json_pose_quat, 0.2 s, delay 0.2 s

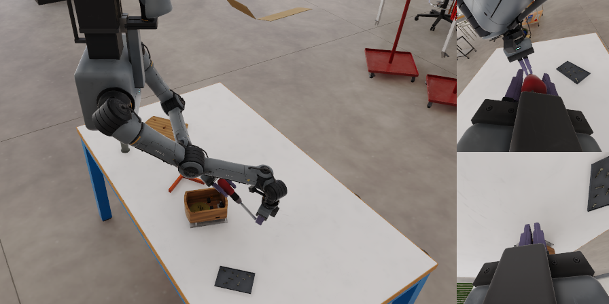R 577 -273 898, -20 14 -97, -50 -87 -2, 8. L 449 -205 1010, 68 -66 -31, -72 -55 -42, 39. Base. Camera 341 -1472 2277, 6 76 -64, 100 -6 3
{"right": {"position": [0.577, -0.273, 0.898], "rotation": [0.042, -0.959, 0.256, 0.117], "gripper": 0.008}, "left": {"position": [0.449, -0.205, 1.010], "rotation": [0.090, 0.661, -0.467, 0.581], "gripper": 0.039}, "base": [0.000, 0.000, 0.000]}

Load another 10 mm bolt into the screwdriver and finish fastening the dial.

{"right": {"position": [0.578, -0.274, 0.904], "rotation": [0.042, -0.958, 0.256, 0.117], "gripper": 0.009}, "left": {"position": [0.446, -0.203, 1.016], "rotation": [0.090, 0.660, -0.467, 0.582], "gripper": 0.000}}
